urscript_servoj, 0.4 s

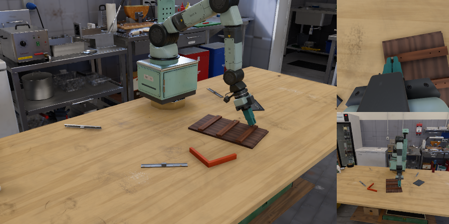R joints -11 56 1 118 3 -23 -5, 495 70 41, 48 9 -87, 23 -97 3, 6. Camera 1220 -1065 647, -69 60 -40, 66 75 0
servoj([-0.1936, 0.9756, 0.0146, 2.0572, 0.0598, -0.3997, -0.0947])
rq_move(238)

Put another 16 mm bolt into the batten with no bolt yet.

servoj([-0.1948, 0.9795, 0.0150, 2.0475, 0.0610, -0.3817, -0.0943])
rq_move(255)
